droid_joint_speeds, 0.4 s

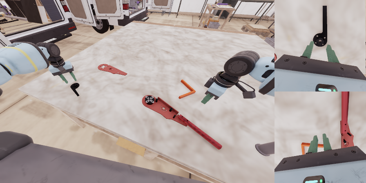R joints 131 49 -105 98 96 -82 -5, 539 -280 108, 0 0 -100, -79 61 0, 18. L joints 119 54 -97 51 95 -82 36, 596 549 60, 0 0 -100, -63 78 0, 44. Torso joints 349. Base. Head 10 49. Camera 210 14 487, 64 11 -76, 17 -98 0

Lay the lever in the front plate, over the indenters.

[0.04, 0.01, 0.02, 0.01, 0.02, -0.03, 0.00, 0.84, 0.08, -0.02, -0.19, -0.02, 0.12, 0.09, -0.02, 0.60, -0.017, 0.000, 0.000, 0.000, 0.00, 0.00]
